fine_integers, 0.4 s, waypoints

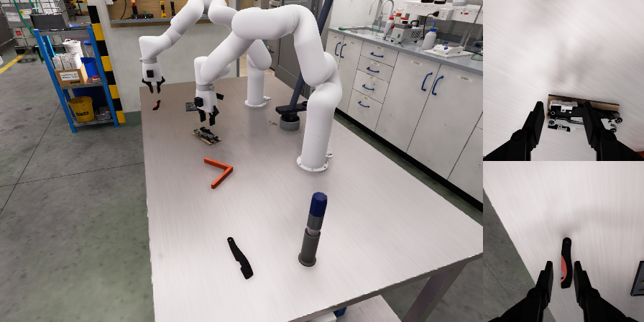R 612 -534 85, 0 0 -100, -97 25 0, 30. L 400 -77 68, -1 -1 -100, -53 85 -1, 54. Camera 621 1123 645, -26 -79 -56, -95 31 0
61163,-53426,8517,-19263,24792,20,2966,39991,-7737,6839,8669,-30076,190,5446

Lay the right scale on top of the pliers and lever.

61160,-53424,8521,-19263,24793,18,2966,39899,-7710,7639,8667,-30057,125,5447
